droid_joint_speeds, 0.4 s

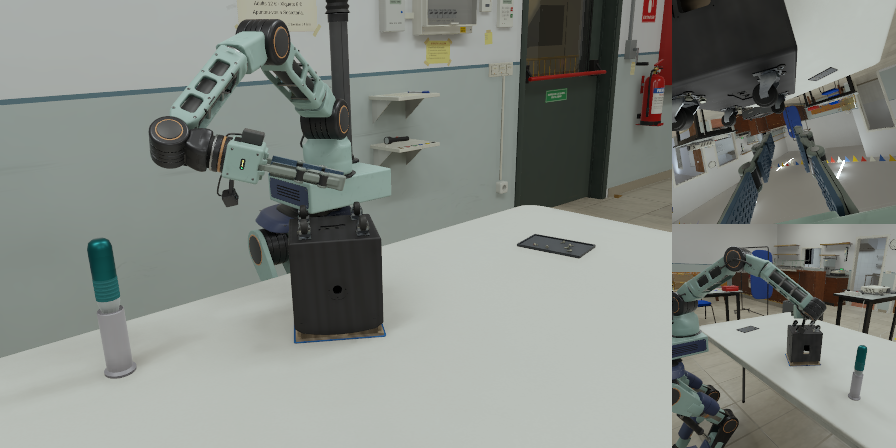R joints 57 52 -4 71 63 105 49, 485 -304 1010, 51 82 -28, -85 53 0, 34. Torso joints 279. Base. Camera 1296 -863 1216, -79 55 -28, 58 81 -5

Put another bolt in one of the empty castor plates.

[0.00, -0.01, 0.00, 0.01, 0.00, 0.00, 0.00, 0.75, 0.000, 0.000, 0.006, 0.000]
